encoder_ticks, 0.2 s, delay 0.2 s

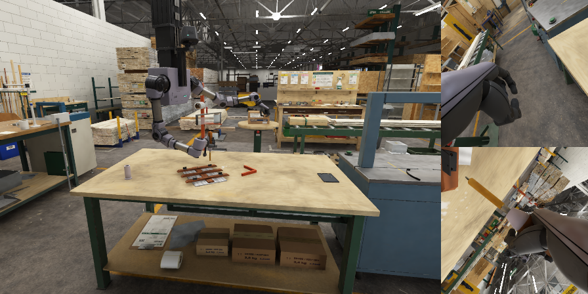R joints -7 -5 84 -104 88 -15, 369 38 947, 60 80 -9, -80 59 -13, 0, tips 35 62 104, 21 37 68, 5 36 69, -11 31 64, -25 29 62. L joints 36 52 54 38 -63 4, 515 757 1061, 0 0 -100, -85 -53 0, 1, tips 15 -35 108, 22 -58 110, 5 -43 74, -11 -40 66, -27 -37 59. Torso joints 552. Base. Camera 1136 -1521 1384, -42 87 -26, 90 43 0
1967,1987,3009,869,3045,1872,0,35,62,104,21,37,68,5,36,69,-11,31,64,-25,29,62,2454,2642,2660,2481,1327,2094,1,15,-35,108,22,-58,110,5,-43,74,-11,-40,66,-27,-37,59,552,0,0,2048

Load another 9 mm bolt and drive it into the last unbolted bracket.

1980,1987,2961,867,3035,1841,0,34,65,102,20,47,56,7,46,58,-10,43,52,-26,40,46,2454,2642,2661,2481,1327,2095,1,16,-35,109,22,-59,110,5,-43,74,-12,-40,66,-27,-38,60,552,0,0,2048
